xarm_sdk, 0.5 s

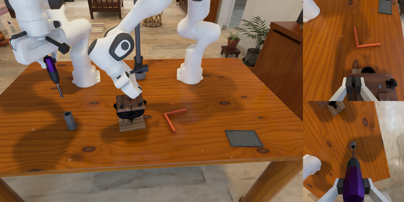R 479 -335 358, 1 0 -100, 92 -39 1, 32. L 422 -2 179, -7 61 -79, 99 12 1, 6. Camera 1118 3 669, -78 6 -63, 7 100 1
right.set_servo_cartesian([479.3, -334.5, 357.8, 179.4, -0.4, 66.8])
right.set_gripper_position(342)
left.set_servo_cartesian([421.5, -1.9, 179.4, 179.6, -38.2, 97.3])
left.set_gripper_position(62)

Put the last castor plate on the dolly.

right.set_servo_cartesian([479.3, -334.7, 358.7, 179.5, -0.4, 66.8])
right.set_gripper_position(250)
left.set_servo_cartesian([421.4, -2.4, 174.5, 179.7, -39.7, 97.3])
left.set_gripper_position(35)
